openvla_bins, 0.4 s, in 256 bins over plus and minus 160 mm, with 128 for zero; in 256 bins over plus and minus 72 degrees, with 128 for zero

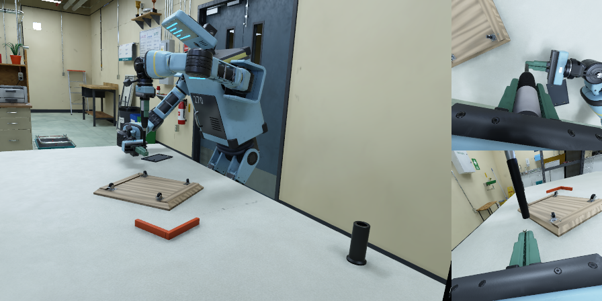R -369 13 1500, 67 34 -66, -73 10 -68, 2. L -359 -162 1454, -5 98 20, -55 -20 81, 31. Base. Camera 419, 6 -98 -20

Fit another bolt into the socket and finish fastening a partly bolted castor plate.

128 128 128 128 128 128 0 133 139 133 128 128 128 1 128 128 128
